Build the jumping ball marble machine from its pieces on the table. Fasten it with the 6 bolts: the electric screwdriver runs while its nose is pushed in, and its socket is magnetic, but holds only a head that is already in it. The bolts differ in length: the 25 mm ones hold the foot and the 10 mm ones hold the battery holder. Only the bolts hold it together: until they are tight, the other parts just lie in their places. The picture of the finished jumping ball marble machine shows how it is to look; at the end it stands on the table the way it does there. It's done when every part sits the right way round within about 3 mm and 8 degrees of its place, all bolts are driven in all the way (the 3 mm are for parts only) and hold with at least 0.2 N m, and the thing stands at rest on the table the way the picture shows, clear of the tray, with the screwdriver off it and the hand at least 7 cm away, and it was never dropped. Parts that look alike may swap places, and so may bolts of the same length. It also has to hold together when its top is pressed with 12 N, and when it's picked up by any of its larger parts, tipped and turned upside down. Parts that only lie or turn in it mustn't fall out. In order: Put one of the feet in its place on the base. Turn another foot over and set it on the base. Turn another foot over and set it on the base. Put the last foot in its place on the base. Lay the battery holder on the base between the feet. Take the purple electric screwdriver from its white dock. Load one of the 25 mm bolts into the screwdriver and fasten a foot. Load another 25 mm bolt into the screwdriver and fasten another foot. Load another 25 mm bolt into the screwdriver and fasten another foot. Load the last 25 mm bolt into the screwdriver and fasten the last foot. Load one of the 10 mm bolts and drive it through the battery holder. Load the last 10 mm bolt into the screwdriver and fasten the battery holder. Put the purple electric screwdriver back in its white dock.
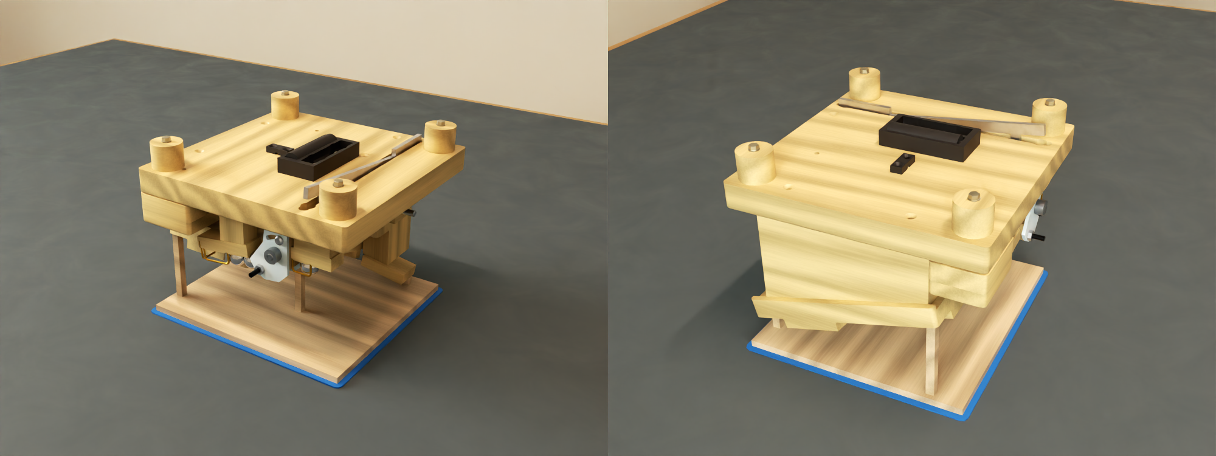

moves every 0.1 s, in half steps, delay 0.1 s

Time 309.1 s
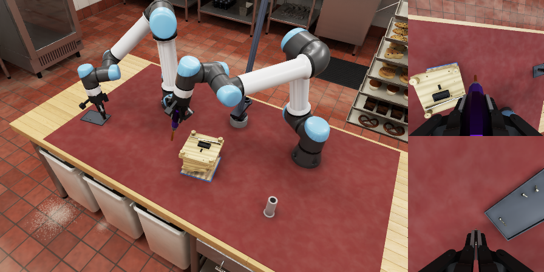C544 R369767563513599493454512588002 L473708493477596514418473551030

R594500445496550469500 L492522519514500521500
R593500442496550467500 L492522519514500523500
R592502444499550465500 L490524519512500523500
R590500446501550465500 L490528520512500521500
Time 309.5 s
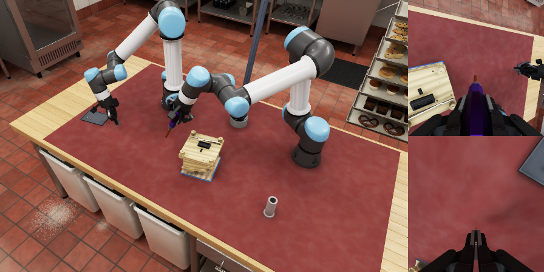C544 R389767551530594483492520598002 L471713498463590523424456547030

R594500447503548464500 L486532522514500521500
R595498449505544464500 L484534521514500521500
R597498450505540464500 L484536521512500521500
R593498449504536468500 L484538521513500519500
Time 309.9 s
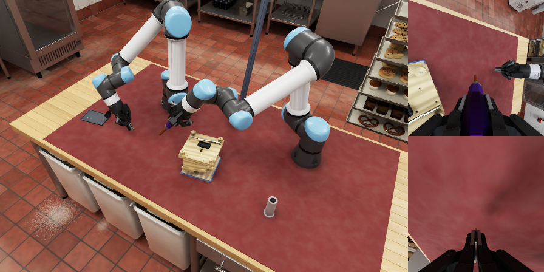C544 R409767540545585474530513594002 L468720502450581531432441543030

R587498450505530473500 L479542523511500516500
R576498456505522476500 L480540521510500514500
R559498467503516482500 L482536517506500511500
R541500477502510488500 L483530513505500507500
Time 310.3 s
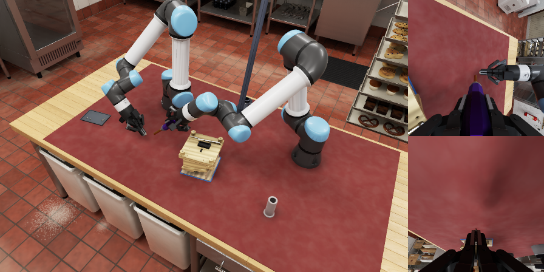C544 R428766530554577468551501586002 L463730507440572536439430538030

R521500488 L484526511503500505500
L486518508
hold
hold
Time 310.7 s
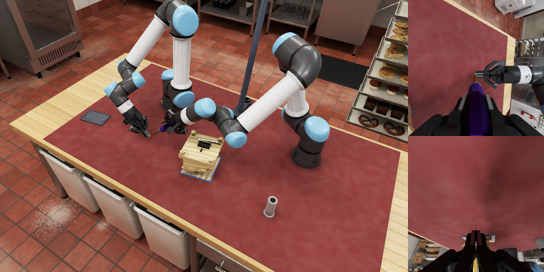C544 R430766528556576467552499585002 L460734509439570537441429537030

hold
hold
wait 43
R505494495
R510488490
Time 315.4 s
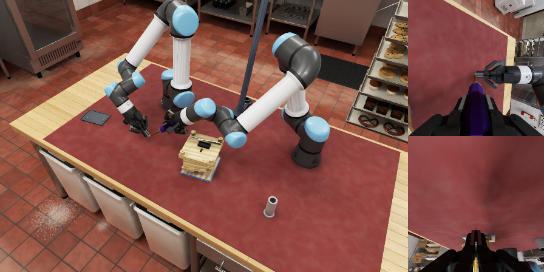C544 R430766528556576467552499585002 L460734509439570537441429537030

R510488490
R507492493
R505492495
R503492494
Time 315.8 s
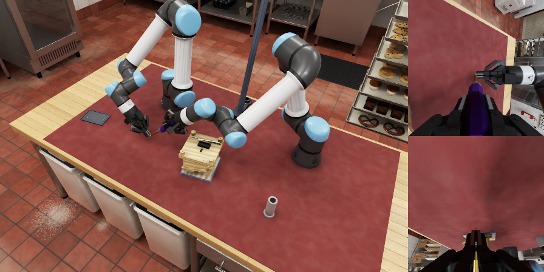C544 R432764526556576467552499585002 L460734509439570537441429537030

R501494496
R503496496
R503496496
R502496498
